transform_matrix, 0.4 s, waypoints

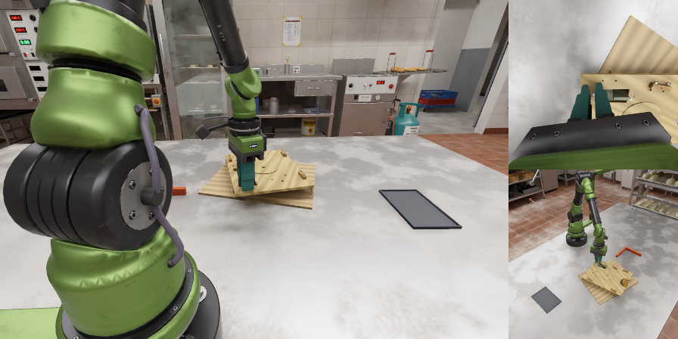R 314 -115 49, 0 1 -100, 94 35 0, 13. Camera -174 -122 314, 90 -2 -43, -3 -100 -1
matrix: -0.354 0.935 -0.002 0.314 0.935 0.354 0.005 -0.115 0.006 0.000 -1.000 0.049; gripper: 0.013

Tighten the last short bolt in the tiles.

matrix: -0.725 0.689 -0.004 0.310 0.689 0.725 0.004 -0.117 0.006 0.000 -1.000 0.049
